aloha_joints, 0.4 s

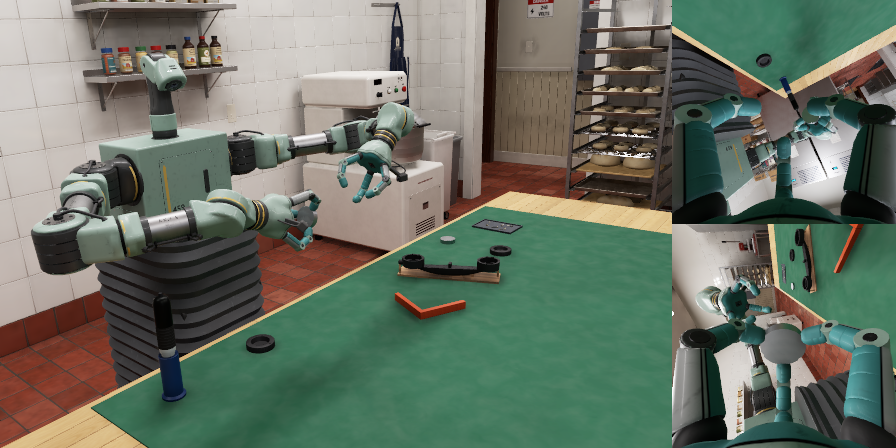R joints 86 42 -85 107 -51 37 -28, 478 25 299, 0 96 -29, -57 -24 -79, 44, tips 0 -30 133, 25 14 132, -26 14 132. L joints 92 64 -75 100 -74 89 11, 463 216 307, 0 -76 -66, 100 0 1, 56, tips 0 36 137, 31 -18 137, -31 -18 138. Torso joints 304. Base. Camera 1329 -884 671, -62 73 -30, 77 63 -5
[1.604, 1.111, -1.305, 1.753, -1.299, 1.561, 0.200, 0.40, 0.000, 0.036, 0.137, 0.031, -0.018, 0.137, -0.031, -0.018, 0.138, 1.508, 0.736, -1.480, 1.875, -0.889, 0.645, -0.496, 0.31, 0.000, -0.030, 0.133, 0.025, 0.014, 0.132, -0.026, 0.014, 0.132, 0.304, 0.000, 0.000, 0.000]

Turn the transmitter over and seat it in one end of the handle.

[1.919, 1.104, -1.577, 1.751, -1.855, 2.062, 0.016, 0.40, 0.000, 0.037, 0.138, 0.032, -0.018, 0.138, -0.032, -0.018, 0.138, 1.914, 0.476, -1.953, 1.861, -1.177, 0.694, 0.076, 0.20, 0.000, -0.023, 0.129, 0.017, 0.008, 0.129, -0.018, 0.008, 0.128, 0.304, 0.000, 0.000, 0.000]
